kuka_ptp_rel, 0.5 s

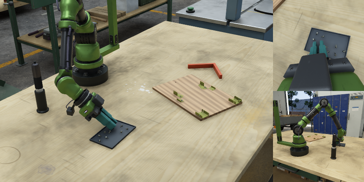R joints 55 40 -3 111 52 60 -157, 347 -259 785, 62 34 -71, 48 -88 0, 11. Camera 1063 -1059 1503, -53 70 -48, 80 59 -2

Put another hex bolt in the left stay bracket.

PTP_REL {A1 0.90, A2 1.32, A3 0.54, A4 -0.32, A5 0.61, A6 0.55, A7 -1.61}
GRIP(0.1)
